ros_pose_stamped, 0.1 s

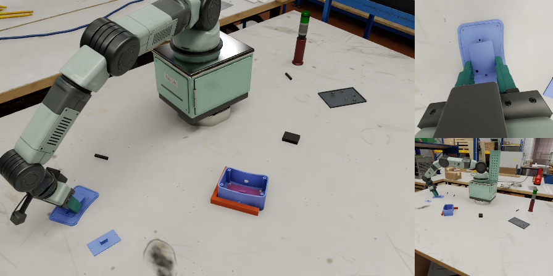R 128 -560 22, -19 33 -93, 87 49 0, 40. Camera 875 -688 816, -59 48 -65, 63 78 0
pose: {position: {x: 0.1281, y: -0.5597, z: 0.0220}, orientation: {x: -0.494, y: -0.848, z: -0.096, w: 0.165}}
gripper: {position: 0.0403}

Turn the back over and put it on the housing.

pose: {position: {x: 0.1281, y: -0.5597, z: 0.0300}, orientation: {x: -0.494, y: -0.848, z: -0.096, w: 0.165}}
gripper: {position: 0.0306}
